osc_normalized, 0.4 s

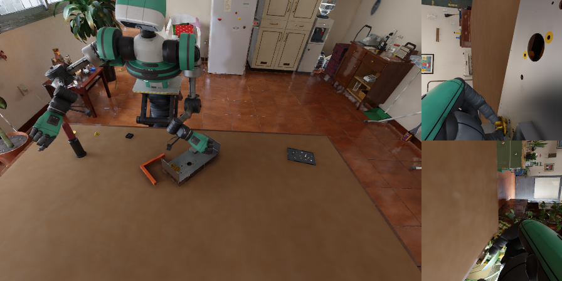R 588 -344 931, 26 -66 -71, 93 37 0, 23, tips 15 21 124, 15 74 125, 7 44 74, -10 40 66, -21 39 59. L 461 343 809, -39 60 -70, -79 -61 -9, 3, tips 14 -33 124, 16 -57 126, 7 -44 68, -10 -42 61, -22 -41 55. Base. Camera 1153 297 1515, -74 5 -68, 0 100 7

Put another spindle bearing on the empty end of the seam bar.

[0.000, 0.000, 0.000, 0.000, 0.000, 0.000, 0.53, 0.000, 0.000, 0.000, 0.000, 0.000, 0.000, 0.000, 0.000, 0.000, 0.000, 0.000, 0.000, 0.000, 0.000, 0.000, -0.005, 0.000, -0.016, 0.000, 0.000, 0.000, 1.00, 0.000, 0.000, 0.000, 0.000, 0.000, 0.000, 0.000, 0.000, 0.000, 0.000, 0.000, 0.000, 0.000, 0.000, 0.000, 0.000, 0.000, 0.000]
